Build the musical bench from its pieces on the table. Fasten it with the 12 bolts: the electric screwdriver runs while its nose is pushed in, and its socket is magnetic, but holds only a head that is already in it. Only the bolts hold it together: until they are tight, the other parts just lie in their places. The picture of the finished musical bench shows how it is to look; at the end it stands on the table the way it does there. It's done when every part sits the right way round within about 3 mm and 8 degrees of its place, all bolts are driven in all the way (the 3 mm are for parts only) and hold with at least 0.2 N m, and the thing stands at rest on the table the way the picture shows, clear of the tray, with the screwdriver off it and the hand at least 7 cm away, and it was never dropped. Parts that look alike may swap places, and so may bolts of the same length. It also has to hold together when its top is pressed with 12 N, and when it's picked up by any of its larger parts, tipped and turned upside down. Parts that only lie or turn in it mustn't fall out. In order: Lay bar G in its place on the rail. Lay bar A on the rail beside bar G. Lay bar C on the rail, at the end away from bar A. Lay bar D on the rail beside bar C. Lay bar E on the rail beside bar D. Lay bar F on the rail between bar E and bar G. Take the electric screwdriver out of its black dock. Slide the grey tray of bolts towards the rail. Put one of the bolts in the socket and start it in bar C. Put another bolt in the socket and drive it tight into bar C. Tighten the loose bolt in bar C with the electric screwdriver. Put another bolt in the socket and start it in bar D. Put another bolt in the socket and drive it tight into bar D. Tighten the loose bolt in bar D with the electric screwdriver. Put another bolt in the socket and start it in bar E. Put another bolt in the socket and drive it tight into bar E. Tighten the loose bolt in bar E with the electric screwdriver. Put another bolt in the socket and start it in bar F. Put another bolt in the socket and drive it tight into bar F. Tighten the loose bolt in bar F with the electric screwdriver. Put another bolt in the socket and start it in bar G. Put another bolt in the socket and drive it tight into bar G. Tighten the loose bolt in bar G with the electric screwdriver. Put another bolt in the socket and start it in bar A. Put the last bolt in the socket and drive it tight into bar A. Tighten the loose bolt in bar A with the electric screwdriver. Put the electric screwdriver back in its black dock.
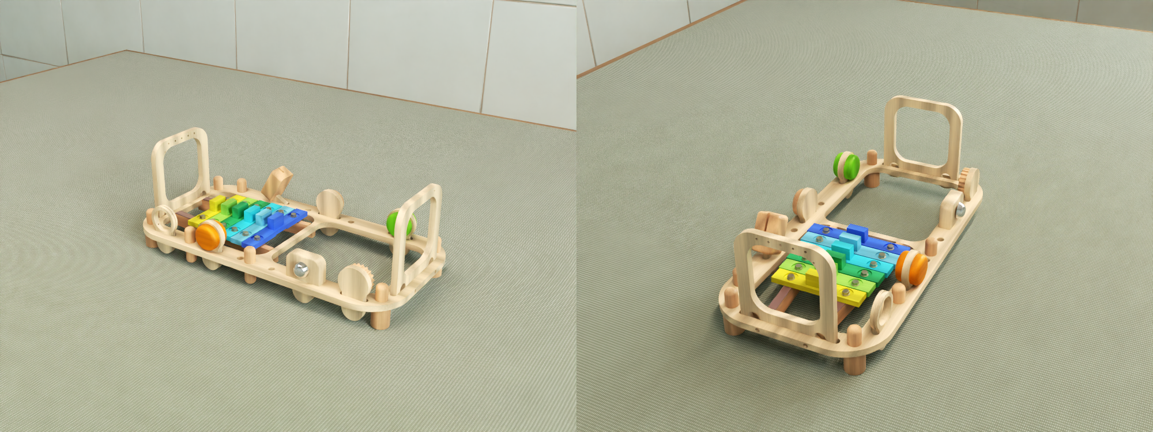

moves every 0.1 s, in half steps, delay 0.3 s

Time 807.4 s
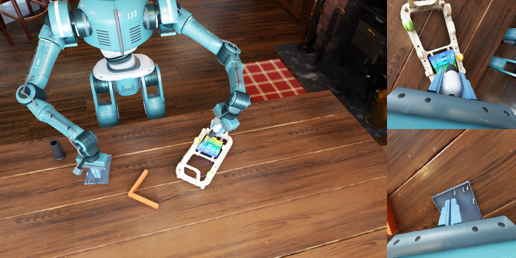C546 R407769429499600497401500514002e346699473 L525738466464592518451465580034e539685531

L498472500494500489500
L496472503488500480500
L496474501484500470500
L498478498481500465500
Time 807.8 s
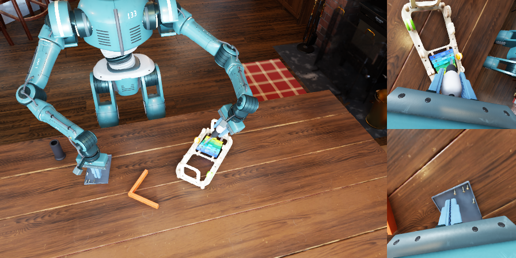C546 R407769429499600497401500514002e346699473 L527736465459589521453460579034e538684527

L502482498481500465500
L504488497483500467500
L504492497487500476500
L501494496491500483500
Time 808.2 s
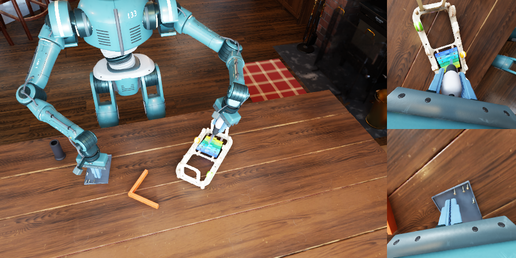C546 R407769429499600497401500514002e346699473 L527731464478597511447479582034e542682534

L502496498
hold
L500498500500500500500
hold
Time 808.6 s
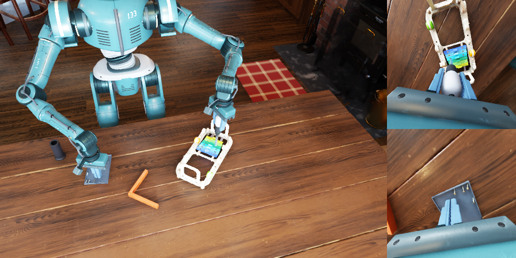C546 R407769429499600497401500514002e346699473 L528729464497600501445498583034e544681537

hold
hold
hold
hold
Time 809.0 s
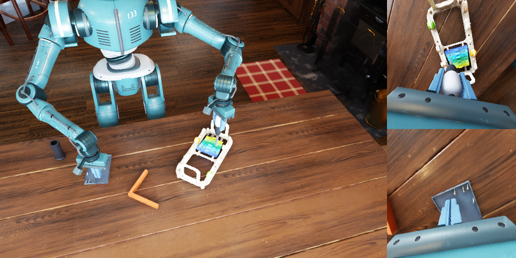C546 R407769429499600497401500514002e346699473 L528729464498600500445499583034e544681537

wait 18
L502500500
L502506502
L503514504
L503518504
L502520502
L502516502
L500512502
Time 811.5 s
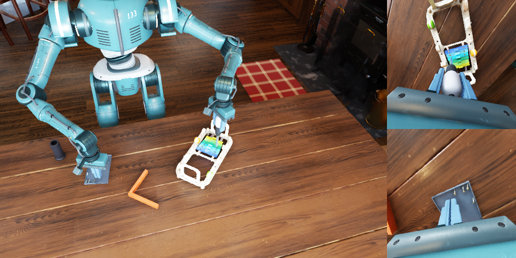C546 R407769429499600497401500514002e346699473 L529731464498600500445499583034e544681537

L500506500
hold
L500500498
hold
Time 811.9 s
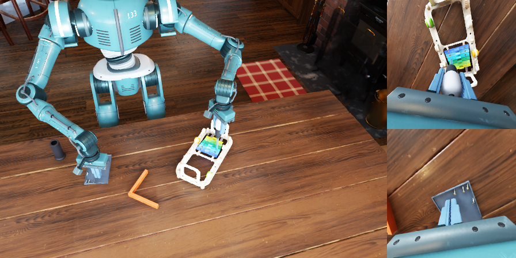C546 R407769429499600497401500514002e346699473 L529735464498600500445499583034e544683538

L502500500
hold
hold
L496500503500500498500
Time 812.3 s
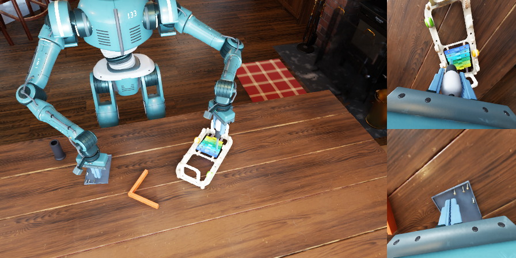C546 R407769429499600497401500514002e346699473 L529735464498600500445499583034e544683538

hold
L496500501
L498500498
L497500496
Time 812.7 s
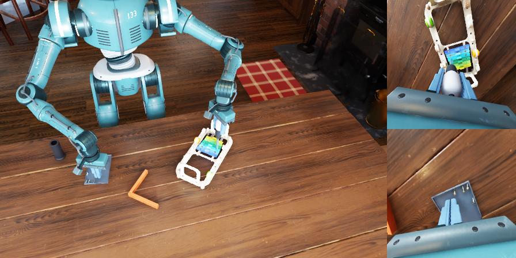C546 R407769429499600497401500514002e346699473 L529735464499600500445499583034e544683538

L502500498
hold
L502502502
L500502502
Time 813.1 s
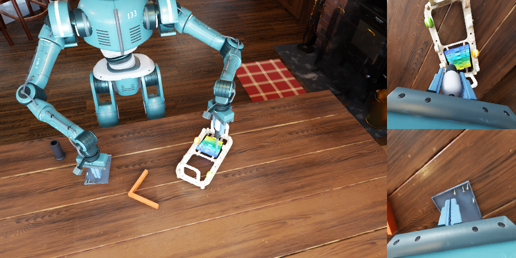C546 R407769429499600497401500514002e346699473 L529735464499600500445499583034e544683538

hold
hold
hold
hold
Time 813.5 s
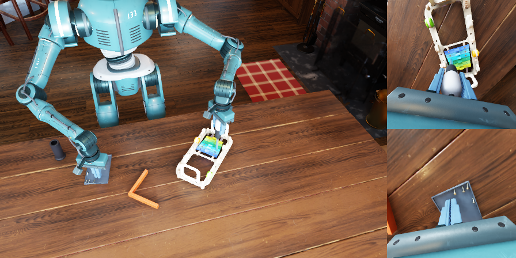C546 R407769429499600497401500514002e346699473 L529735464499600500445500583034e544683538

hold
hold
hold
hold
hold
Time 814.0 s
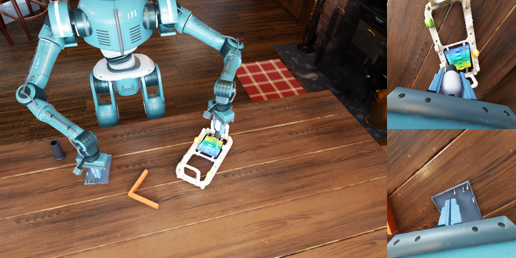C546 R407769429499600497401500514002e346699473 L529735464499600500445500583034e544683538

hold
hold
hold
hold
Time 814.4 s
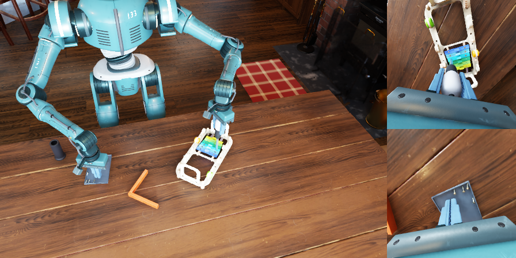C546 R407769429499600497401500514002e346699473 L529735464499600500445500583034e544683538

hold
hold
hold
hold
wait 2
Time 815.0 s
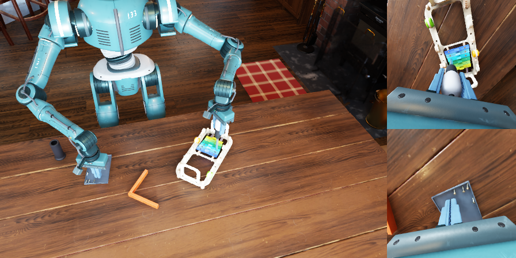C546 R407769429499600497401500514002e346699473 L529735464499600500445500583034e544683538

hold
L500502502500490500500
L500500502500476500500
L500500502500466500500
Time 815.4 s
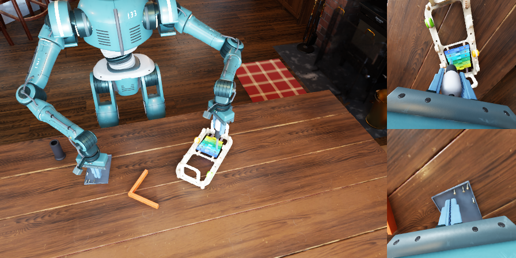C546 R407769429499600497401500514002e346699473 L529735464499600500445500583034e544683538

L500500498502462500500e499498496
L499500496502460500500
L500500498500462500500
L500500500498462500500
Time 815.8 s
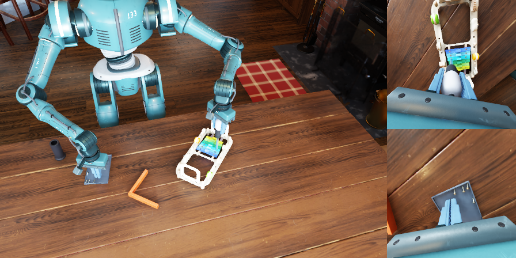C546 R407769429499600497401500514002e346699473 L529735464499600499431500572034e544683539

L500498500498462500500
L500498500500462500500
L500498500500462500500
L500498500500462500500
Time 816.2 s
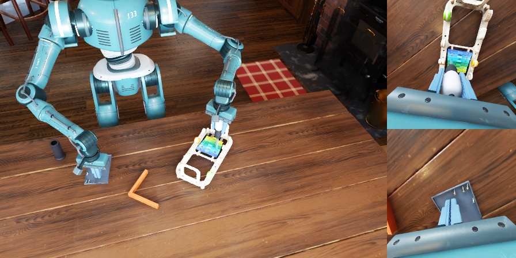C546 R407769429499600497401500514002e346700473 L529735464499600499413499550034e544684538

L500500498500462500500
L500500498500462500500
L500500500500462500500
L500500500500464500500
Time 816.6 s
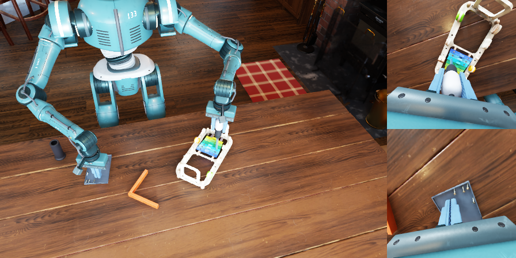C546 R407769429499600497401500514002e346700473 L529735464499600499403499524034e543684538

L500500500500464500500
L500500500500462500500
L500500500500462500500
L502500500500472500500
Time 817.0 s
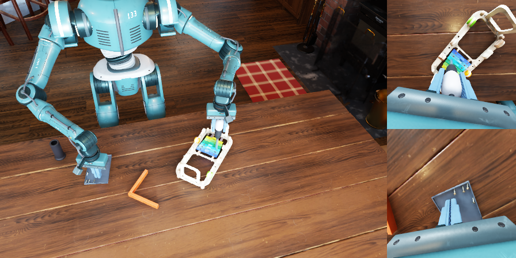C546 R407769429499600497401500514002e346699473 L530735464499600499400499496034e543685538

L502500500500486500500
hold
hold
hold
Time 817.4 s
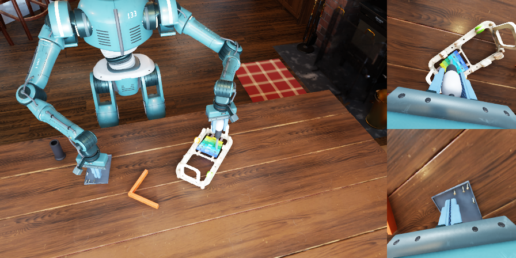C546 R407769429499600497401500514002e346700473 L530735464500600499404499473034e542686538

hold
hold
hold
hold
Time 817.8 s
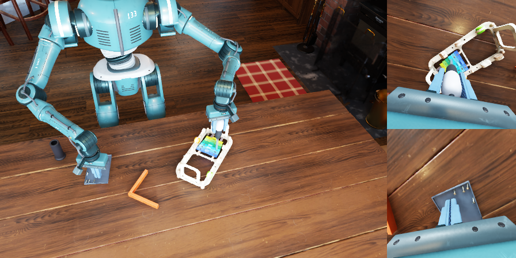C546 R407769429499600497401500514002e346700473 L530735464500600499404499473034e542687538

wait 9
L500498500500504500500
L500498500500518500500
L500498500500532500500e504490499
L500500500500538500500
L500500500500538500500
L500500500500538500500
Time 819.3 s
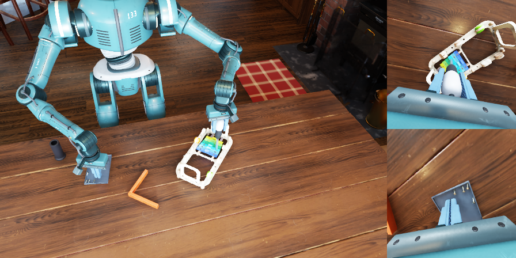C546 R407769429499600497401500514002e346700473 L530735464499600499402499478034e543686538

L498498500500538498500
L498498500500538498500
L500498500500538500500
L500498500500538500500
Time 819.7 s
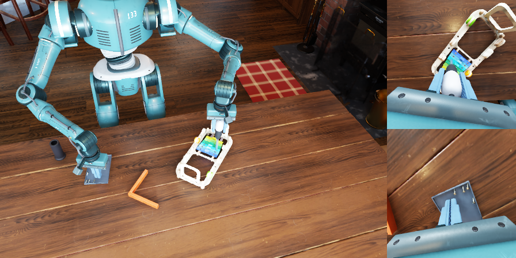C546 R407769429499600497401500514002e346700473 L530736463499600499400499506034e543685538

L500498498500538500500
L502498498500538500500
L502498500500538500500
L500498500500538498500
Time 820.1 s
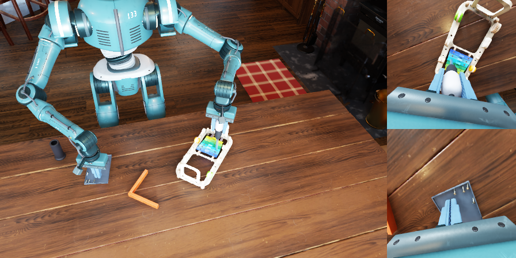C546 R407769429499600497401500514002e346700473 L529736464499600499406499533034e543684538

L500498500500538498500
L498498500500538498500
L496498503500536498500
L496498503500538498500
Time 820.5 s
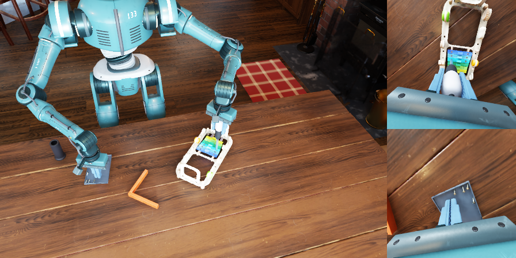C546 R407769429499600497401500514002e346700473 L529736464498600500419499558034e543684538

L500498502500534500500
L502498502500520502500
hold
hold
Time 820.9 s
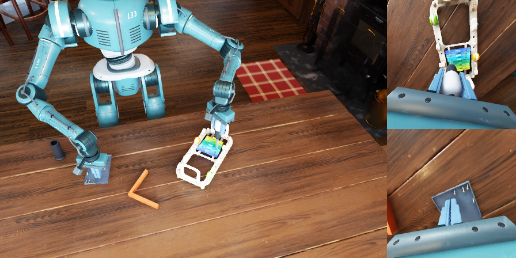C546 R407769429499600497401500514002e346700473 L528736464500600500438500578034e544683538

hold
hold
hold
hold
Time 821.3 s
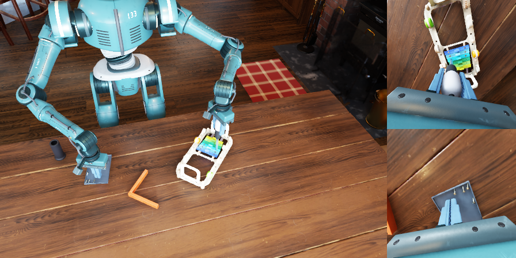C546 R407769429499600497401500514002e346700473 L529736464499600500445500584034e544683538

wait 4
L500498500502500500500
hold
hold
hold
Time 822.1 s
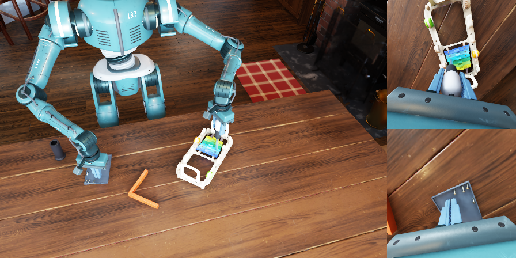C546 R407769429499600497401500514002e346700473 L529736464499600500445500583034e544683538

hold
hold
hold
L498502500
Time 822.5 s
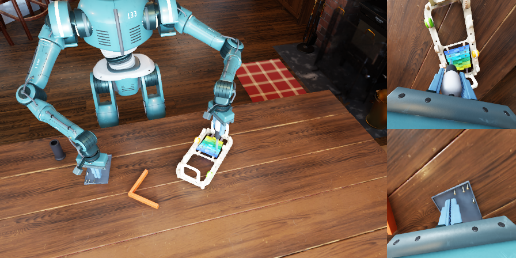C546 R407769429499600497401500514002e346700473 L529736464499600500445499583034e544683538

L498508500
L500514500
L500516500
hold
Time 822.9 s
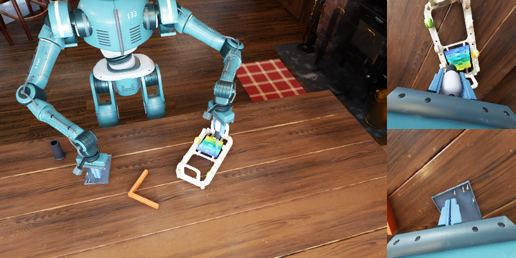C546 R407769429499600497401500514002e346700473 L529736464499600500445499583034e544683538

hold
hold
L500512502
hold
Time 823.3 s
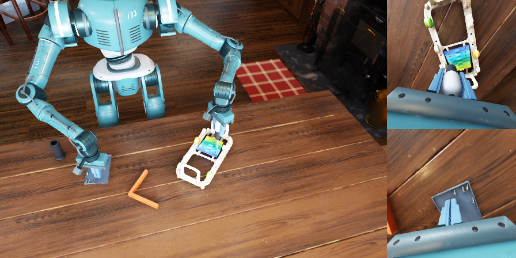C546 R407769429499600497401500514002e346699473 L529737464499600500445499583034e543684538

L500512502
hold
L500514500
hold
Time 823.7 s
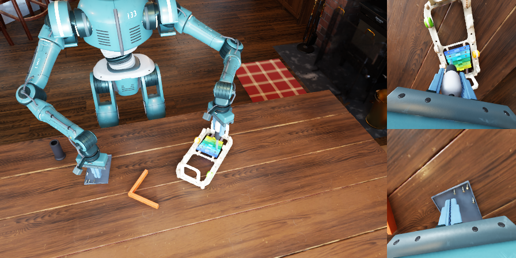C546 R407769429499600497401500514002e346700473 L529737464499600500445499583034e543684538

hold
hold
hold
L498512502
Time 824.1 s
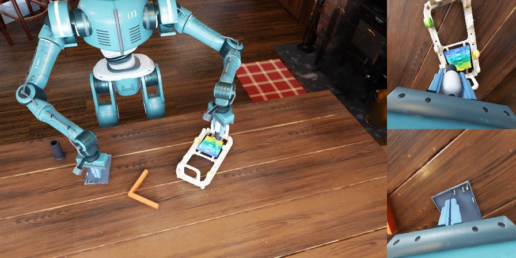C546 R407769429499600497401500514002e346700473 L529737464499600500445499583034e543684538

hold
L500514502
hold
hold
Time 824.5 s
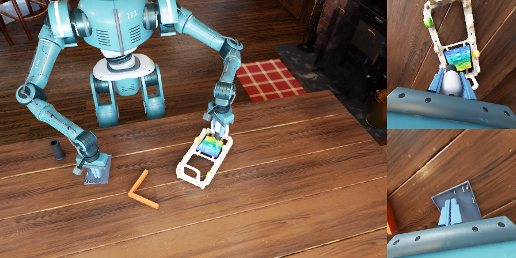C546 R407769429499600497401500514002e346700473 L529737464499600500445499583034e543684538

hold
hold
hold
hold
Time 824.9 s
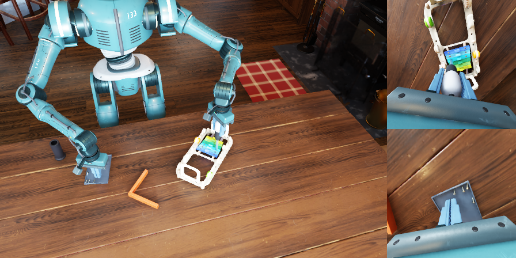C546 R407769429499600497401500514002e346700473 L529737464499600500444499583034e543684538

hold
L500514500
hold
hold
hold
hold
Le483546505
Le483546505
Le483546505
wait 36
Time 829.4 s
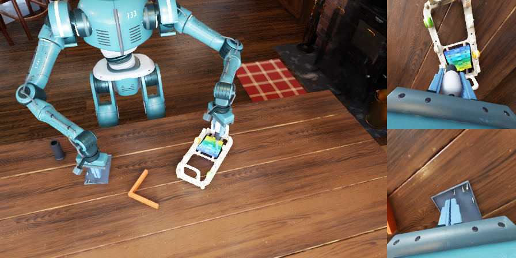C546 R407769429499600497401500514002e346700473 L529737464499600500445499583034e543684538

hold
hold
hold
hold
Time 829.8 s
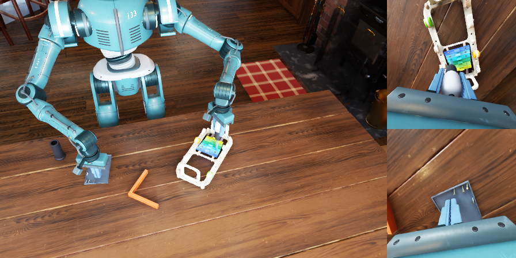C546 R407769429499600497401500514002e346700473 L529737464499600500445499583034e543684538

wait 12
R500494500 L498512502
R502486502502502502500 L498510502
R508480509508510500500 L498506502
R518478519520522496500 L496504503500500498500
R530478531535536491500 L490504502500500492500
R543480543548548485500 L480504502501500484500
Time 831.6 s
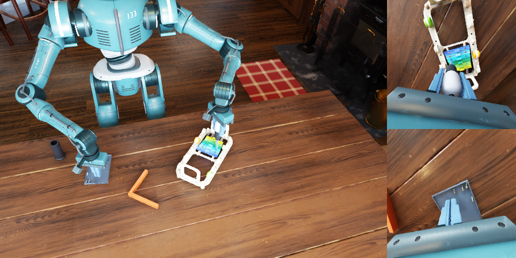C546 R407767430499600498401499515002e346699473 L529737464499600500445500583034e543684538

R558486556558558475500 L470506502501500475500
R568490566562564464500 L463508499503500471500
R577486571562564453500 L459510498504500467500
R580482566559564446500 L459512498504500467500
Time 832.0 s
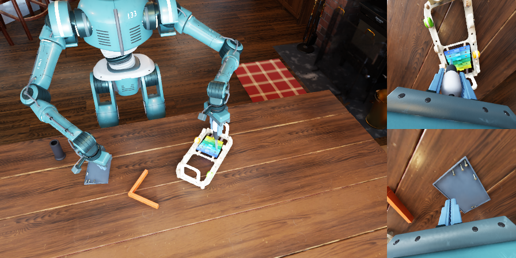C546 R414763437510597524409499542002e350700472 L526737464508600500445505583034e543684537

R581480562551562437500e470568577 L461512499502502469500
R578480556543560437500 L468508502501502475500
R574484547533552441500 L476498501501500484500
R568490538523542451500 L484484501500498492500e494486481
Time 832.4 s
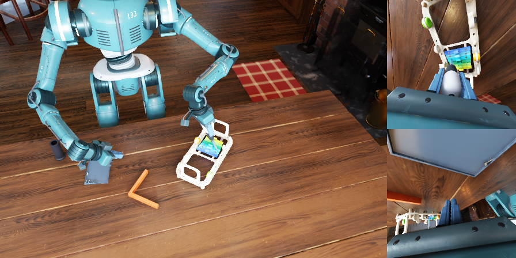C546 R430760451557568546438498579002e350711481 L519738463534594502448518583034e538686529

R565494530512530465500 L490464500500500500500e506466487
R562498525506518478500 L492446500499500506500e515452491
R554502516 L492430500498500513500e518440497
R543506510500502498500 L487424498499500518500e520434500
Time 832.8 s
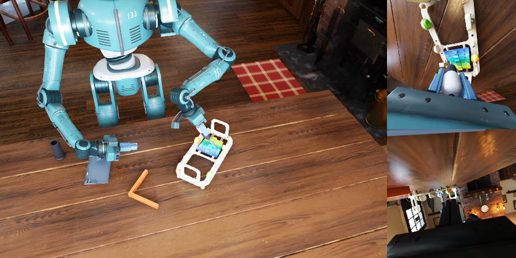C546 R444757460590529531468497595002e347724499 L514737464544590502450523584034e534686524

R530502507 L483426497498496531500e522438510
R517506505 L473442497498490541500
R507502503 L456458496495478546500e513486514
L435478498494466542500
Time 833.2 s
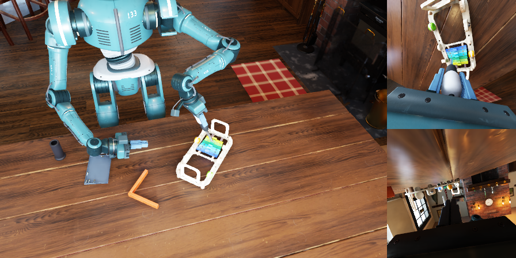C546 R455757464594523527473498596002e354728504 L512723463534594501448518583034e538674523

L414490500493450528500
L400498499497436517500
L390504499499428506500
L388508501500424502500
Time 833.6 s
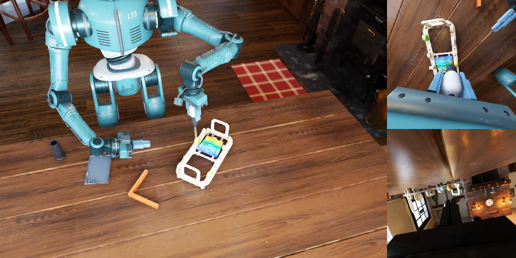C546 R456758464594523526473498596002e355729505 L501715463504600500429503571034e540670525

L391514507498424500500e450514451
L395518506498426500500e452498452
L405514502500432500500
L419508501500442500500
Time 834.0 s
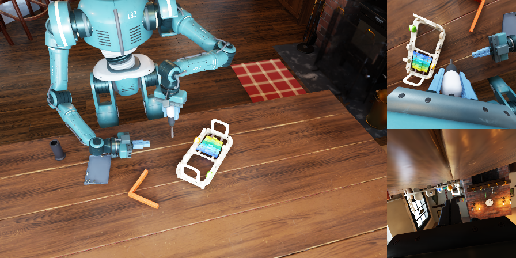C546 R456758464594523526473498596002e355729505 L478716462500600500403500526034e532675516

L443504501500458502500
L465502500500474502500
L485500499
hold
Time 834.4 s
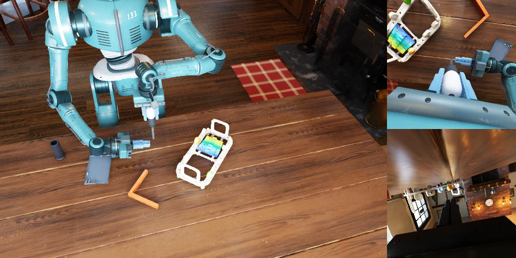C546 R456758464594523526473498596002e355729505 L460719463500600499402500481034e522676506

L500498500
hold
L500498500
hold
hold
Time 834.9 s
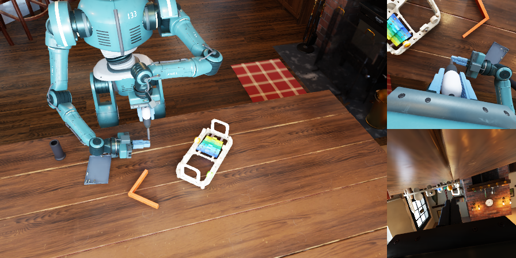C546 R456758464594523526473498596002e355729505 L457720463500600499404499474034e519677504

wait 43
L498504502
L497514507
L497520507e503504504
L497516505
L498508502
hold
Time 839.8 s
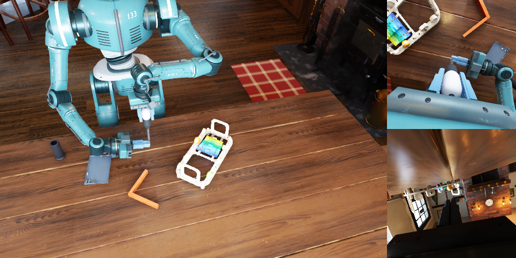C546 R456758464594523526473498596002e355729505 L457722464500600499404500474034e519678505

hold
hold
hold
hold
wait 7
